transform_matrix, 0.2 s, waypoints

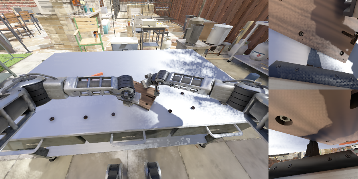R 609 -88 29, 62 36 -70, -53 85 -3, 0. L 436 1 24, 29 -9 -95, -34 -94 -2, 0. Base. Head -2 45. Camera 122 -4 450, 71 -3 -71, -4 -100 0
right matrix: -0.579 -0.526 0.623 0.609 -0.387 0.850 0.357 -0.088 -0.717 -0.034 -0.696 0.029; gripper: 0.000
left matrix: 0.892 -0.344 0.291 0.436 -0.334 -0.939 -0.085 0.001 0.303 -0.021 -0.953 0.024; gripper: 0.000
base: 0.000 0.000 0.000
head: -0.042 0.784

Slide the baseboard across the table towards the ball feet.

right matrix: -0.572 -0.587 0.573 0.577 -0.417 0.809 0.414 -0.071 -0.707 -0.002 -0.707 0.025
left matrix: 0.893 -0.308 0.328 0.423 -0.290 -0.951 -0.104 -0.009 0.344 -0.002 -0.939 0.030
